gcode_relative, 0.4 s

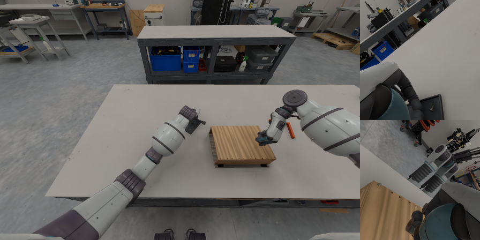R 516 -414 132, 16 38 -91, -91 41 1, 0, tips 47 77 128, 30 53 81, 7 50 80. L 757 -111 3, 11 -4 -99, -94 33 -12, 0, tips 24 -51 133, 28 -67 135, 9 -55 81. Base. Head 0 50. Camera 176 -2 707, 64 0 -77, 0 -100 0

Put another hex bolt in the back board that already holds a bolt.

T2 G91 G1 X0.4 Y-0.3 Z18.0 A8.1 B-2.8 C-0.2 S0.0
T2 M100 (index) -1.0 -0.9 0.0
T2 M100 (middle) 0.0 0.0 2.5
